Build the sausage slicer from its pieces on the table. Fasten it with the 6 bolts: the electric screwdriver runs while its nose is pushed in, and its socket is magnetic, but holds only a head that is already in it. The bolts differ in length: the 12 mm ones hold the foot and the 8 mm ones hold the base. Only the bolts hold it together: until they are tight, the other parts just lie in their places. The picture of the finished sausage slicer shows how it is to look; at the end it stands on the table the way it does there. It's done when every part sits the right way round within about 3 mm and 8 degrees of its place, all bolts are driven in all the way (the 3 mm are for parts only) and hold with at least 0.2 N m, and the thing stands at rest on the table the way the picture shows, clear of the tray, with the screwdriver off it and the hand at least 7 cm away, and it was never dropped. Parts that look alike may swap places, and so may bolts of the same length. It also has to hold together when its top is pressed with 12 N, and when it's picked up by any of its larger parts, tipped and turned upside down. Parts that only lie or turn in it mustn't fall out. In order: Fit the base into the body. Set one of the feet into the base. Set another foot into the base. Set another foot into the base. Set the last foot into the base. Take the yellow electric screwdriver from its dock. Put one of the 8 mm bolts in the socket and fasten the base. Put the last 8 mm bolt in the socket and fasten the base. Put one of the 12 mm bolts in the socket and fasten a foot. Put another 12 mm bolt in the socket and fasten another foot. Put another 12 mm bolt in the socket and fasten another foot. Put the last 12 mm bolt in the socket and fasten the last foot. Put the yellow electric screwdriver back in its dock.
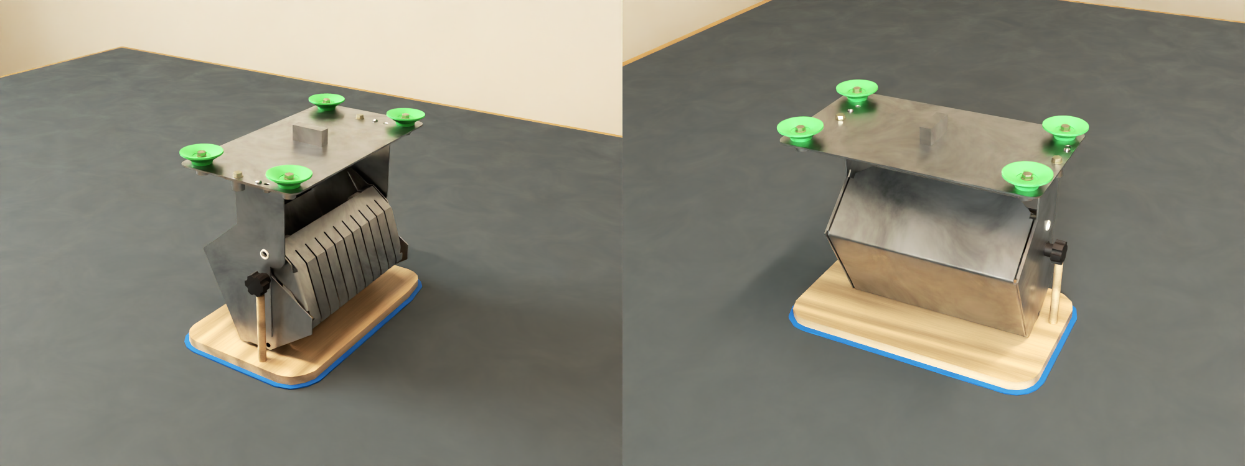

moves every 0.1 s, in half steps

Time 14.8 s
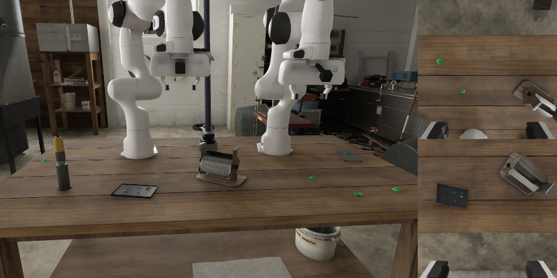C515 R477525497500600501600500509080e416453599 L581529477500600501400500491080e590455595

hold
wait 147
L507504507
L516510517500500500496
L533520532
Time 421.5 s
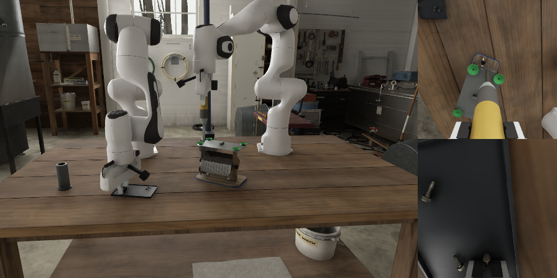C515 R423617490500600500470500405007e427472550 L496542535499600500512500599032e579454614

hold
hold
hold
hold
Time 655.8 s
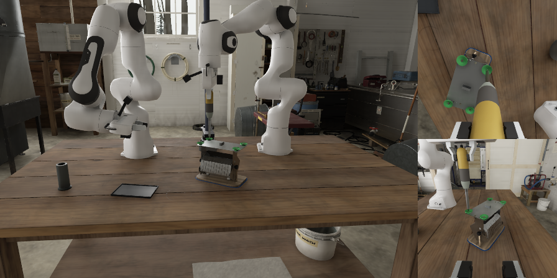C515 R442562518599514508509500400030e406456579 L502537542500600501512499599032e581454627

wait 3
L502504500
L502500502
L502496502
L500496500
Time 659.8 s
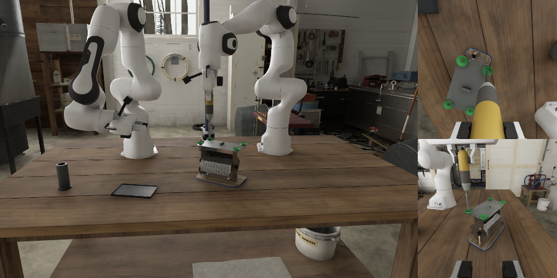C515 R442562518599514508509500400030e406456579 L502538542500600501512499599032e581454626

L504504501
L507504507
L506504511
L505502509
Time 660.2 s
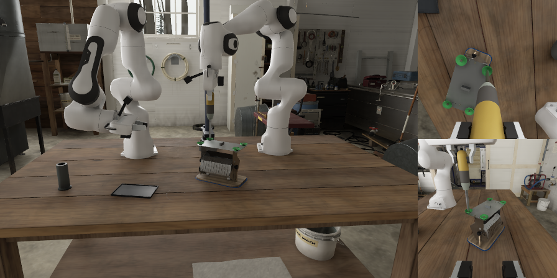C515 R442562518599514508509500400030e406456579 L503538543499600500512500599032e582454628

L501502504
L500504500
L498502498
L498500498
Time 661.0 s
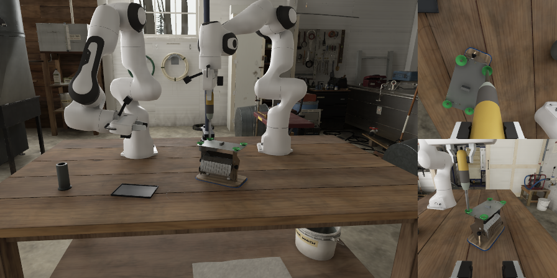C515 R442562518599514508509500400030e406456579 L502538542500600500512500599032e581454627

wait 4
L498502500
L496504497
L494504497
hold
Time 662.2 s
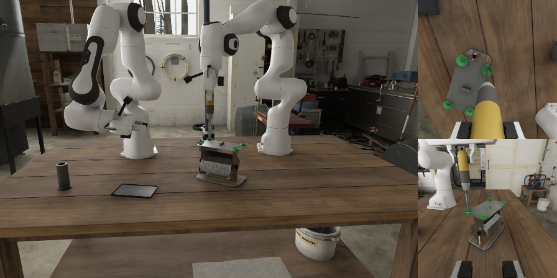C515 R442562518599514508509500400030e406456579 L503538542499600500512500599032e582454628

L502502502
L494502499
L492502501
L494502499
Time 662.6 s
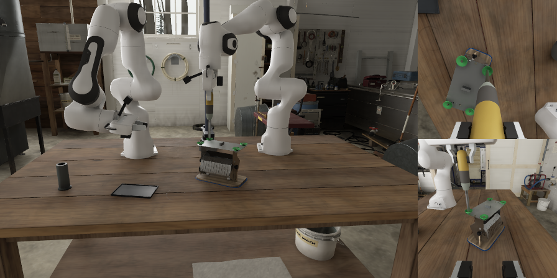C515 R442562518599514508509500400030e406456579 L502538542500600500512500599032e581454627

hold
L502502500
L504502501
L504500501
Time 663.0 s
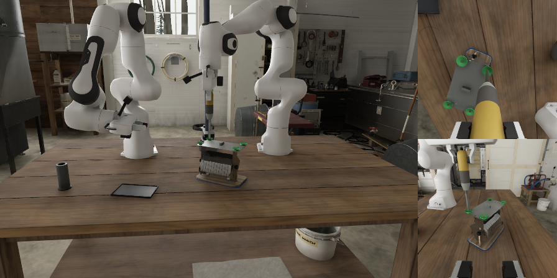C515 R442562518599514508509500400030e406456579 L502538542500600500512500599032e581454627

hold
L500502500
hold
hold
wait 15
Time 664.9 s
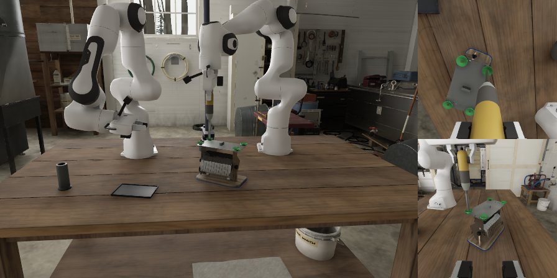C515 R442562518599514508509500400030e406456579 L502538542500600500512500599032e581454627

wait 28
L502504500
L502508500
L502510500
L502510500
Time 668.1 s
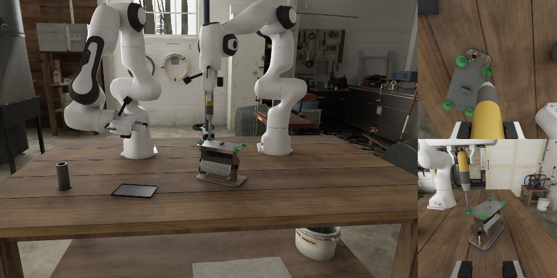C515 R442562518599514508509500400030e406456579 L502539542499600500512500599032e581454627

L502512500
L500514500
hold
L502512500
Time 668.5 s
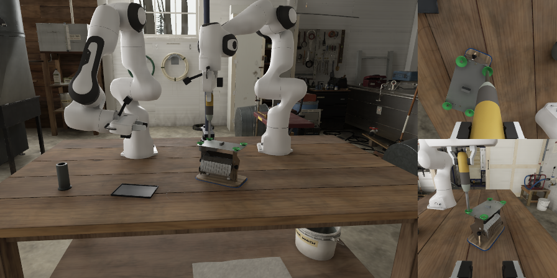C515 R442562518599514508509500400030e406456579 L502539542500600500512500599032e581454626

hold
L504514501
hold
hold
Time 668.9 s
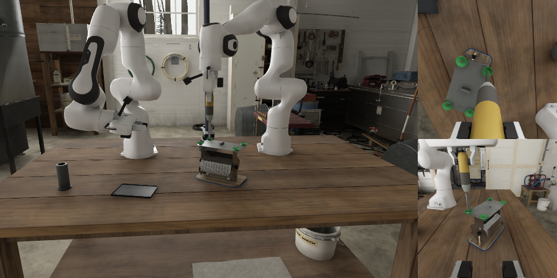C515 R442562518599514508509500400030e406456579 L502540542499600500512500599032e581454626

hold
hold
L504514503
hold
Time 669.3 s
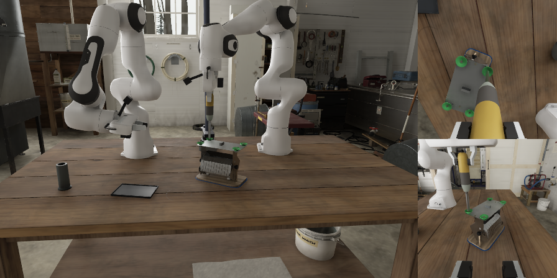C515 R442562518599514508509500400030e406456579 L502540542499600500512500599032e581454627

L502514502
hold
hold
hold
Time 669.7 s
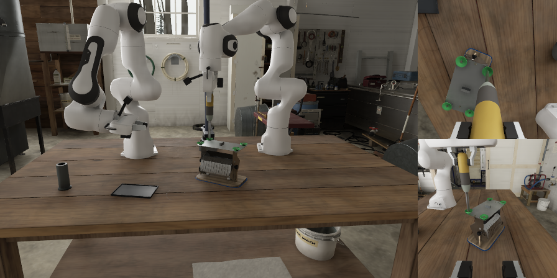C515 R442562518599514508509500400030e406456579 L502540542499600500512500599032e581454627

L502514502
hold
hold
hold
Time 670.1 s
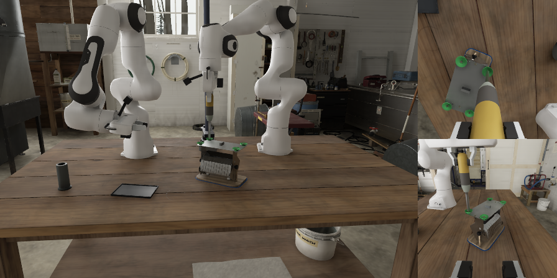C515 R442562518599514508509500400030e406456579 L502540542500600500512500599032e581454627

L502514500
hold
hold
L502514502
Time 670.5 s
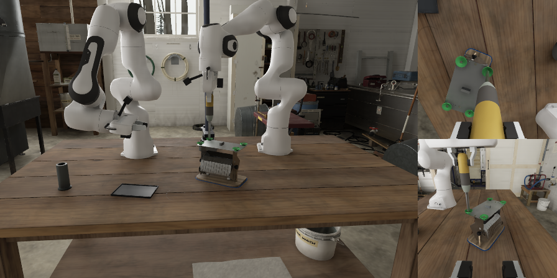C515 R442562518599514508509500400030e406456579 L502540542500600500512500599032e581454626

hold
hold
hold
hold
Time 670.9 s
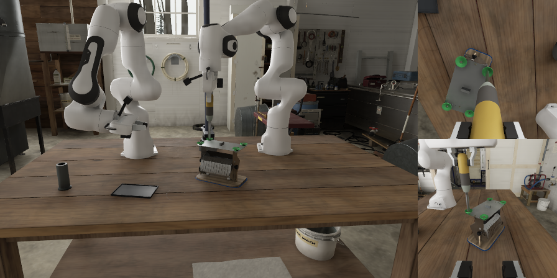C515 R442562518599514508509500400030e406456579 L502540542500600500512500599032e581454626

L502514500
hold
hold
hold
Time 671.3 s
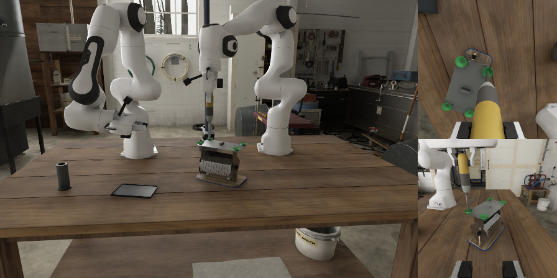C515 R442562518599514508509500400030e406456579 L502540542500600500512500599032e581454626

hold
hold
hold
hold
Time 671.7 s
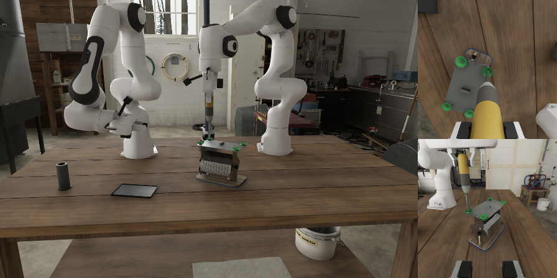C515 R442562518599514508509500400030e406456579 L502540542500600500512500599032e581454626

hold
hold
hold
hold
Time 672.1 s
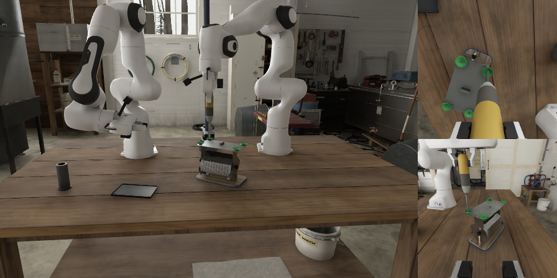C515 R442562518599514508509500400030e406456579 L502541542500600500511500599032e581454626

hold
hold
hold
hold
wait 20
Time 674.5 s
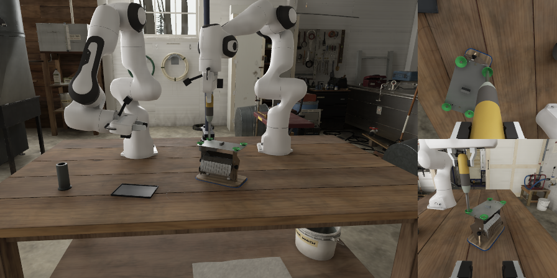C515 R442562518599514508509500400030e406456579 L502541542500600500512500599032e581454626

hold
hold
hold
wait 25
L502510502
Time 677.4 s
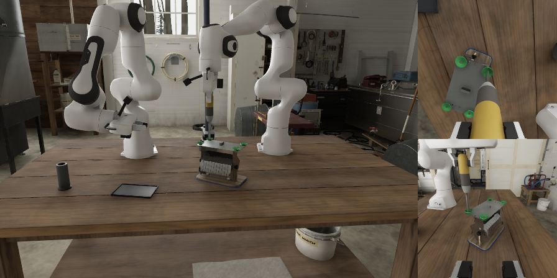C515 R442562518599514508509500400030e406456579 L502541542500600500512500599032e581454626

R502498498490498500500 L502500502
R504496499476496498505 L500486502
R508492499461494494500 L492466497500498498500e495502505
R512490500447492491504 L480452487500496498500
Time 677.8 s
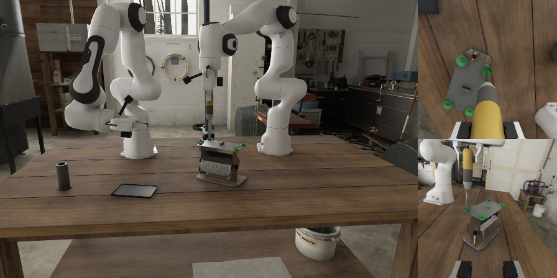C515 R443561518599514509511483402035e407455580 L502538542500600500511500599032e581454627

R516486503437492492500 L455458466500490500500
R518484503431490491500 L431482448500486500500
R516484501429490490500 L421498440500484500500
R516486501429492488504 L419502438500484502500
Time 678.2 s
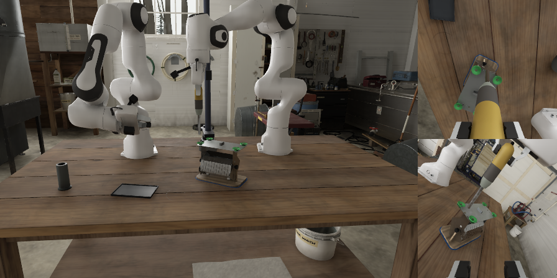C515 R446558518599512509514442420034e408455582 L491532534501600500503500600032e577454610

R516486503429492488500 L428506442499486504500
R516486501429492490506 L438508447500488502500
R514484498429494490500 L453504462500490502500
R514484500429494488500 L469502477500494502500
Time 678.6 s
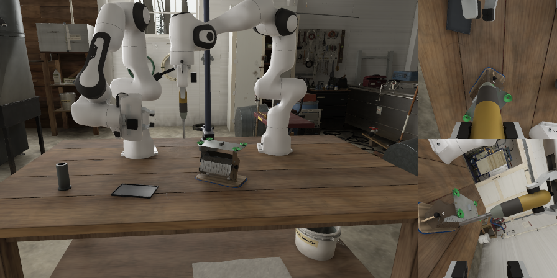C515 R449555518599509509512408463040e409454585 L477534523501600500493500600032e573460590

R514484500429494488500 L485498492
R514484500429494490503
R514486500429494490500
R514486500429496490500 L500498500
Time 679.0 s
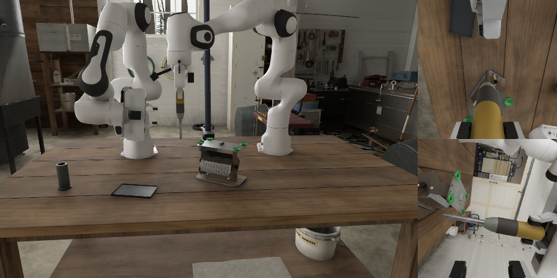C515 R453551519599506509504403524043e410454587 L474534521500600500491500600032e572460588

R512486502431496489500
R512486502429496490504
R514488500429496490500
R518486501429498488500
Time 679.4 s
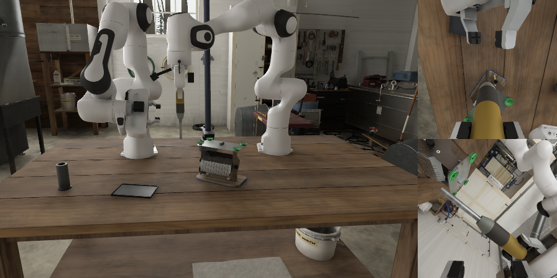C515 R456548519599504509496429571047e411453589 L474534521500600500491500600032e572460588

R518486501429498488500
R516484501431498491504
R514484500435498491500
R512486500441498490500e511500508
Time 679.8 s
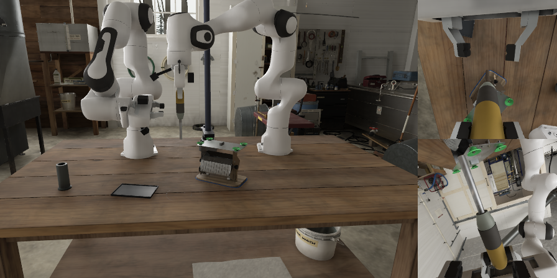C515 R459545519600501509491475596051e411453591 L474534521500600500491500600032e572460588

R508490499455500493500
R506494499470500495500
R504498501486500498500
hold
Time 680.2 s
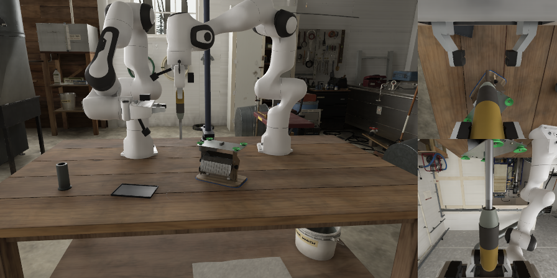C515 R461543519600500509491501600051e413453592 L474534521500600500491500600032e572460588

hold
hold
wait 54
R512498504
R525496506
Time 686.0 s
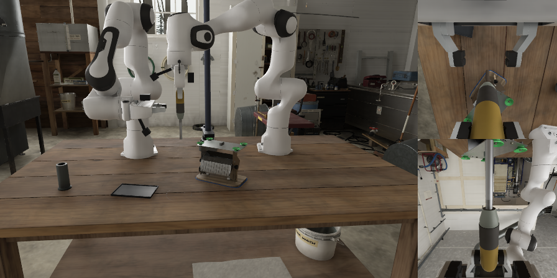C515 R461543519600500509491500600051e413453592 L474534521500600500491500600032e572460588

R541494509
R549496510
R549498510
R541502507
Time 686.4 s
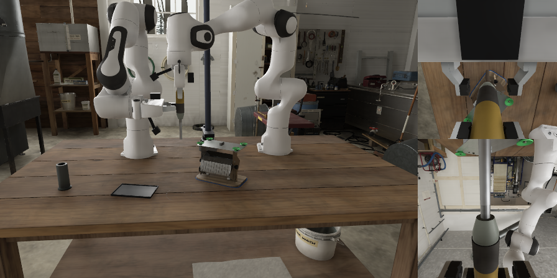C515 R471542521600500509491500600051e415453595 L474534521500600500491500600032e572460588

R532502503
R526500500
R516500499
R506500501
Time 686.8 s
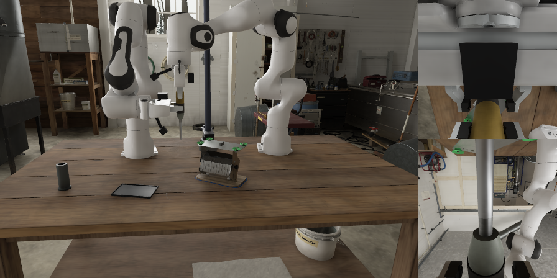C515 R477542522600500510490500600051e416453595 L474534521500600500491500600032e572460588

hold
hold
R500500500500500500460
R500500500500500500460
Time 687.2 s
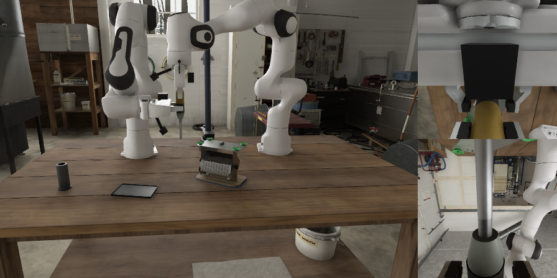C515 R477542522600500509491500600051e416453595 L474534521500600500491500600032e572460588

R500500500500500500460
R500500500500500500466
hold
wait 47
L500500498500500500522
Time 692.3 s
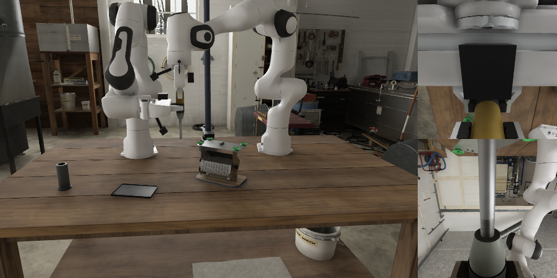C515 R477543522600500509491500600032e416453595 L474534521500600501491499600032e572460588

hold
hold
hold
L500500502
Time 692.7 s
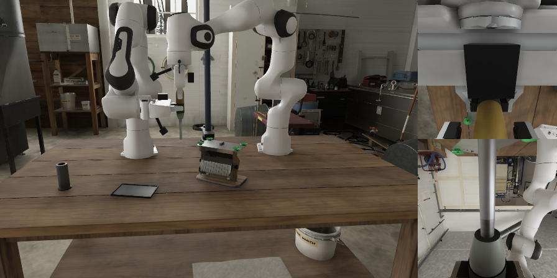C515 R477543522600500509491500600032e416453595 L474534521500600501491499600054e572460588

L500492502
L498482502
L498470500
L500462502
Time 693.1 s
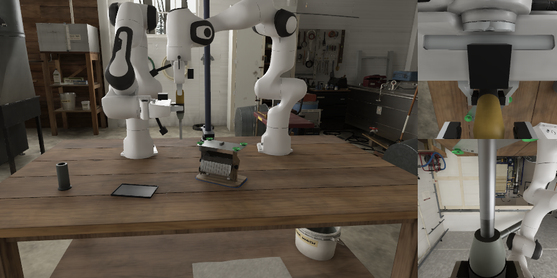C515 R477543522600500509491500600032e416453595 L474529521500600500491500600054e572460588

R490498498 L502456502
R476500496 L502454502
R455502489 L502460500
R439504478500502500500 L502468500
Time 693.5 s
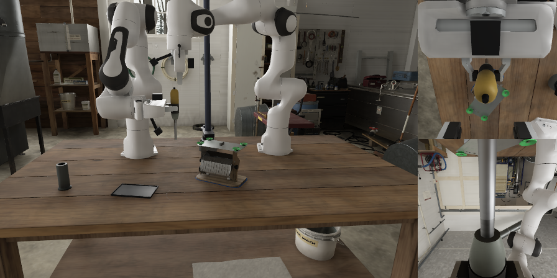C515 R470543520600500509491500600032e415453594 L474520521500600500491500600054e572459591

R428508458500504500500 L502482500
R424512443500506500500
R422512433500506500500
R424510433500506500500
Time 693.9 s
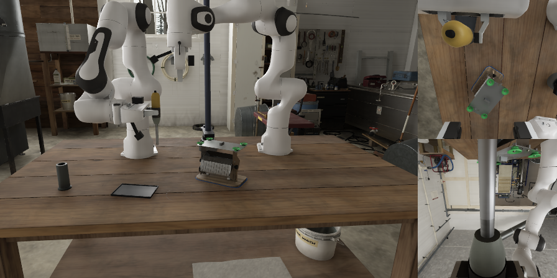C515 R454545508600500505495500600032e410454584 L474519521500600500491500600054e572459591

R423512435500506500500
R419516436500508498500
R414514441500508498500
R411512449500508500500
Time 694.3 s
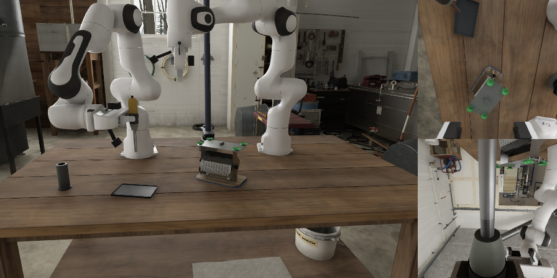C515 R436548495600500500500500600032e404458572 L474519521500600500491500600054e572459591

R407508461500508500500
R403504472500508500500
R400504482500508500500
R398504490500508500500
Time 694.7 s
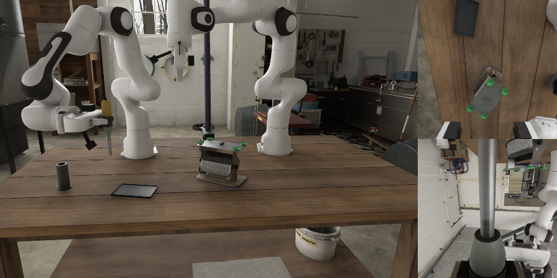C515 R415550490600501494506500600032e397462566 L474519521500600500491500600054e572459591

R399506500500508500500
R397504510498508500500
R400502518500506500500
R401500524500506498500
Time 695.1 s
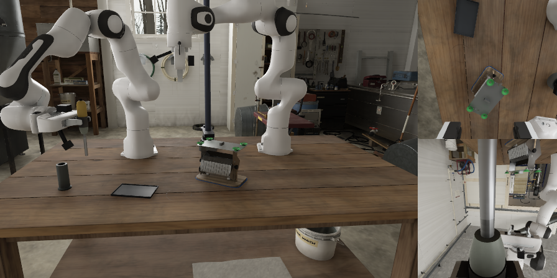C515 R393550493599501489511500599032e389465564 L474519521500600501491499600054e572459591

R401500524500506498500
R399504524500506500500
R420514517500504500500
R447524512500504500500
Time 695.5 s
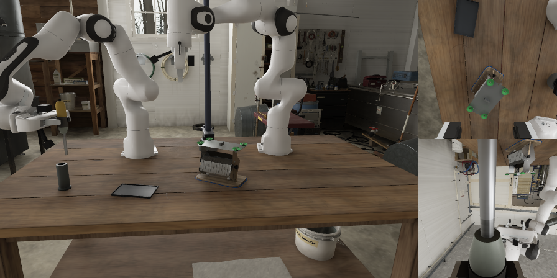C515 R375552497599501485515500599032e381469562 L474519521500600500491500600054e572459591

R468532509
R470536509500502500500
R479542507500502500500
R491548505
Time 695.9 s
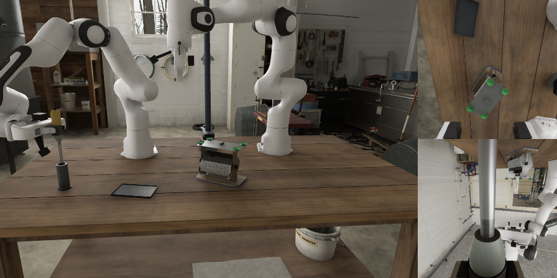C515 R369561499599501483517500599032e376474559 L474519521500600500491500600054e572459591

R500550502 L500500500
R502552500
R502550498
R500550498
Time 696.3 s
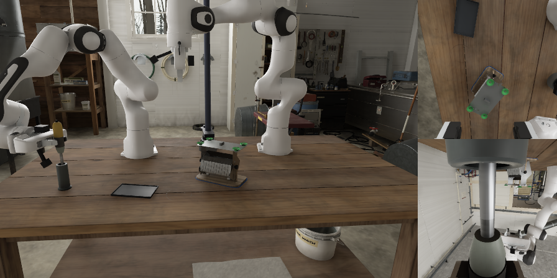C515 R369572499599501483517500599032e373480554 L474519521500600500491500600054e572459591

R500548500
R501544504
R502536502
R498528502
